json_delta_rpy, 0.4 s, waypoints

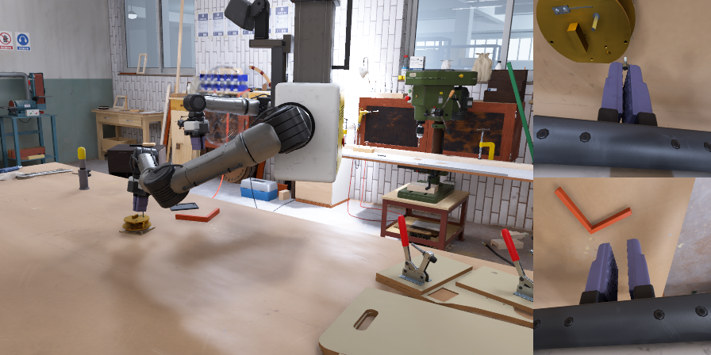R 489 -330 264, -8 3 -100, -34 -94 0, 14. L 584 0 95, 8 16 -98, -88 47 0, 5. Base. Camera -160 1422 557, 20 -95 -22, -98 -21 1

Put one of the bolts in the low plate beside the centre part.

{"right": {"position": {"x": -0.1, "y": -0.2, "z": -0.1}}, "left": {"position": {"x": -0.5, "y": 0.1, "z": -3.5}, "rotation": {"roll": -0.3, "pitch": 0.1, "yaw": 0.1}, "grip": 0.06}, "base": {"forward": 0.1, "left": 0.1, "turn_left": 0.0}}
